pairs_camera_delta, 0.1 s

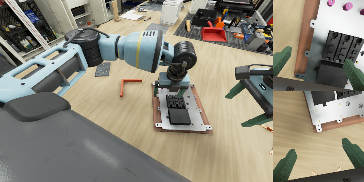R 327 56 328, 0 61 79, 6 -79 61, 91. L 146 18 487, 0 61 79, 100 4 -3, 104. Base. Head 28 52. Camera 493, 0 -62 -79

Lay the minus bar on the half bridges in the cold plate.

R: position x=+0 y=+0 z=+0 | L: position x=+0 y=+0 z=+0 rotation rx=-0.1 ry=-0.1 rz=+0.1 | base forward=+17 left=+32 turn_left=-0.1 | head pan=-0.1 tilt=+0.0
